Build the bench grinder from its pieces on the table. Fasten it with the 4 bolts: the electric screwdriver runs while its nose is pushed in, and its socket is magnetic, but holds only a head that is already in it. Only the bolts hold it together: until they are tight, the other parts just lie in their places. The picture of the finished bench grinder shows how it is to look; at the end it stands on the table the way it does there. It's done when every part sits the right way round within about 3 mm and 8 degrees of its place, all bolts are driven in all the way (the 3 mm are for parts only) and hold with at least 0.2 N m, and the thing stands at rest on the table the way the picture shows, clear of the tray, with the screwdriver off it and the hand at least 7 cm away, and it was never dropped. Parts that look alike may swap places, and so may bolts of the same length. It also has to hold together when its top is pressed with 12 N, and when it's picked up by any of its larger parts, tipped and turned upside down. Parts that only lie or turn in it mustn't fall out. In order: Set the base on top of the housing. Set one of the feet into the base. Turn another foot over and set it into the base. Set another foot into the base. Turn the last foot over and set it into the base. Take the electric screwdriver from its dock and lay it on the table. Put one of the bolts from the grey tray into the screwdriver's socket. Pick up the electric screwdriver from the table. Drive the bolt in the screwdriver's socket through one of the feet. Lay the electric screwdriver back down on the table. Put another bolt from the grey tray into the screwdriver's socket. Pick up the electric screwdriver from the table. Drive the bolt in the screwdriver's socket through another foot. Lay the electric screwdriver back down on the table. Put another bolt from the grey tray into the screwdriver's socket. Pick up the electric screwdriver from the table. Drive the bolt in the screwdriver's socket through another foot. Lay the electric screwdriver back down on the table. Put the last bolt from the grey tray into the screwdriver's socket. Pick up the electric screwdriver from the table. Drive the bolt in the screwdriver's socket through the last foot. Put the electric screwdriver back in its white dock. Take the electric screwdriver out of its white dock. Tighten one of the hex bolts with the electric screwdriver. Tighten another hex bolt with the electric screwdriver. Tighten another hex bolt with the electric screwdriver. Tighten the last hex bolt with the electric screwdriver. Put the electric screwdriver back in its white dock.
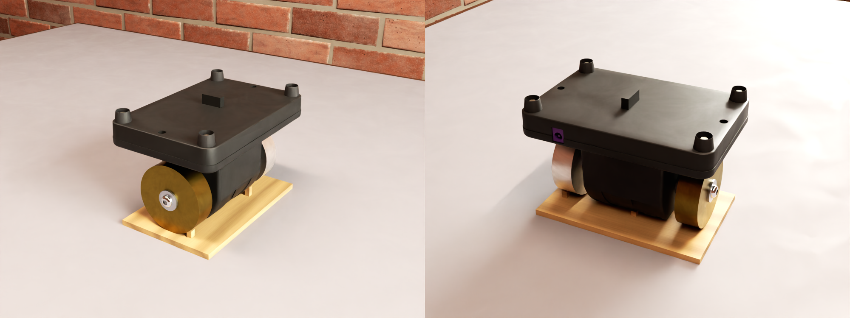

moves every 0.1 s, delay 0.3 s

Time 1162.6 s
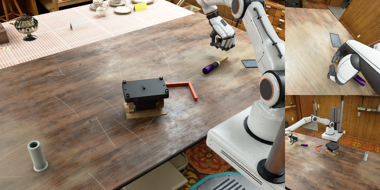C537 R607681599490599507583512446001t524551654i526583656m509562606r486557594l470555585e599588509

R500497492495486512500
R499498492496486511500
R499498492497486511500
R499498492497486511500
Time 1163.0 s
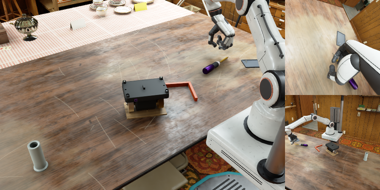C537 R603679597470595494590526466001t524551654i526583656m509562606r486557594l470555585e604583507

R499498491498486511500
R499498492498486511500
R499498492499486511500
R498498492499486511500
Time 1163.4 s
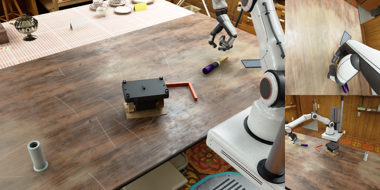C537 R602679593459589483591539482001t524551654i526583656m509562606r486557594l470555585e606580505

R498498491500485511500
R498498491501485511500
R498497491501486511500
R497498491501486511500
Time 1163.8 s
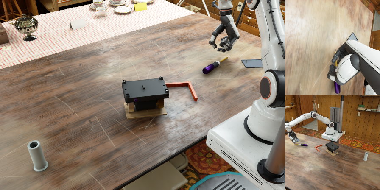C537 R601678589449581471585553500001t524551654i526583656m509562606r486557594l470555585e610578504

R497498491502485510500
R497498491503485510500
R497497491504486510500
R497498491504486510500
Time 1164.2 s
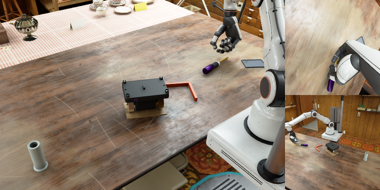C537 R599677585444572459572567520001t524551654i526583656m509562606r486557594l470555585e613575502

R497498491504486510500
R497498490505485510500
R496497490506485509500
R496497490506486509500
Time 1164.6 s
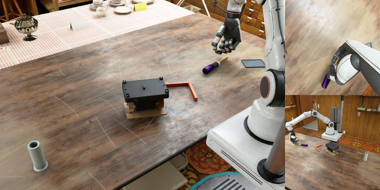C537 R598676581444566449554575538001t524551654i526583656m509562606r486557594l470555585e615572500

R496497490507486509500
R497496489507486508500
R496496489508486508500
R496497489508487508500
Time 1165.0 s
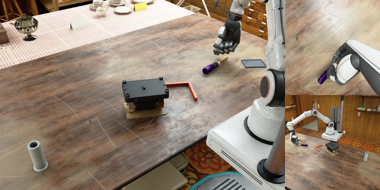C537 R596676577448562442532577555001t524551654i526583656m509562606r486557594l470555585e617570498

R496497489508487508500
R496496489509486507500
R496496488510486507500
R495496488511487507500
